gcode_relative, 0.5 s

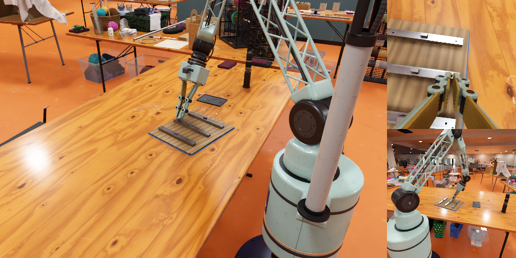R 645 -200 49, 11 45 -88, 97 -25 -1, 6. Base. Camera -7 943 728, 39 -77 -50, -89 -46 1

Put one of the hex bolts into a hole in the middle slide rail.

G91 G1 X-0.7 Y-0.3 Z-1.1 A0.0 B0.0 C0.0 S0.2
